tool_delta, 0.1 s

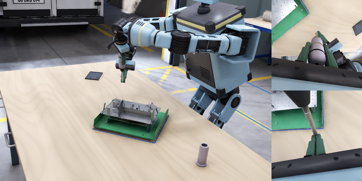R -34 656 1691, -9 79 -61, -99 0 14, 2. L -44 510 1620, 6 93 37, -44 -31 84, 36. Base. Camera 1546, 2 39 92, 100 -6 0

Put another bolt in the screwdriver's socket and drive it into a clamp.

R503500498500501500498 L499501503500500500464
